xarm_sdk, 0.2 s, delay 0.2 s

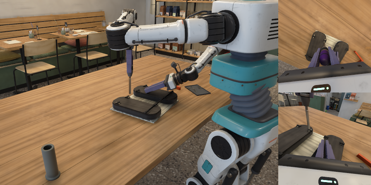R 486 181 59, 63 64 -43, 71 -70 0, 7. L 477 301 205, 1 1 -100, 82 -58 0, 32. Base. Camera -483 880 565, 76 -51 -40, -55 -83 0
right.set_servo_cartesian([485.8, 181.2, 59.4, 179.7, -64.3, 45.6])
right.set_gripper_position(49)
left.set_servo_cartesian([477.5, 300.9, 205.5, 179.8, -0.5, 54.7])
left.set_gripper_position(213)
base.move(0.0, 0.0, 0.0)

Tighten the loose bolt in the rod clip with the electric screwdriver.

right.set_servo_cartesian([486.0, 179.8, 54.6, 180.1, -63.4, 45.0])
right.set_gripper_position(58)
left.set_servo_cartesian([479.3, 306.1, 193.6, 179.8, -0.5, 59.3])
left.set_gripper_position(0)
